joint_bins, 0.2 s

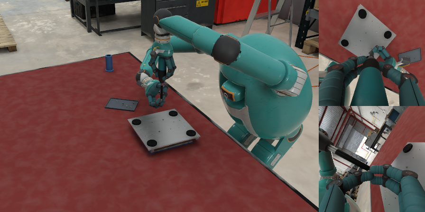R joints 48 77 -36 117 -8 37 -140, 437 -96 149, 9 100 0, 56 -5 -83, 0, tips 0 -5 128, 12 5 130, -12 4 130. L joints 146 29 -82 77 -61 93 20, 444 -100 269, 0 0 -100, 50 -87 0, 22, tips 0 20 145, 12 -19 146, -12 -20 146. Torso joints 367. Base. Camera 1090 1040 913, -42 -75 -52, -88 48 2

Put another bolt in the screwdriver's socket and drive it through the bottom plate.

128 128 128 128 128 128 128 0 128 128 128 128 128 128 128 128 128 120 127 141 128 117 136 47 14 128 128 128 128 128 128 128 128 128 128 128 128 128
